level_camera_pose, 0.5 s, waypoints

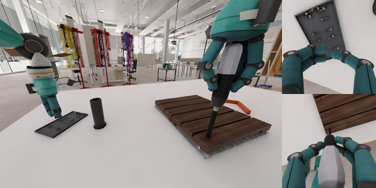R 182 51 206, 3 100 0, 100 -3 7, 22, tips 0 -20 144, 12 20 146, -12 19 146. L -320 200 307, 0 100 0, 78 0 -63, 6, tips 0 12 129, 12 -11 131, -12 -11 131. Base. Head -4 20. Camera 247, 0 34 94, 100 0 0
R545513301503600500600497507022t500500500i500500500m500500500 L420550327500600500578500437006t500500500i500500500m500500500 B500500500 E500500

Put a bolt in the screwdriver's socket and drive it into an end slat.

R545514301503600500600497507004t500528486i500477491m500477491 Lt500501500i500499500 E501500
